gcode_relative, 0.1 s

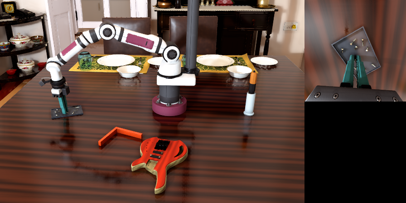R 79 -503 778, -14 4 -99, -97 21 15, 6. Camera 1430 4 1467, -90 -6 -42, -6 100 -1

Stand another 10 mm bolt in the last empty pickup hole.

G91 G1 X4.4 Y3.2 Z7.8 A-0.5 B0.5 C0.0 S3.4
